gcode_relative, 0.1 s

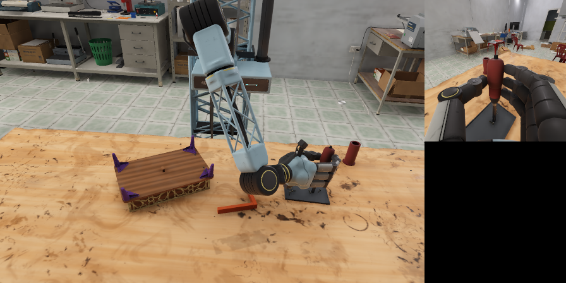R 606 371 141, -58 80 -15, 81 58 -3, 29, tips 0 -27 175, 30 25 177, 0 26 177, -30 24 178. Camera 1359 60 702, -83 -6 -56, -8 100 2

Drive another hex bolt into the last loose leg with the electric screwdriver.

G91 G1 X0.4 Y-1.8 Z0.2 A0.0 B0.0 C0.0 S13.8
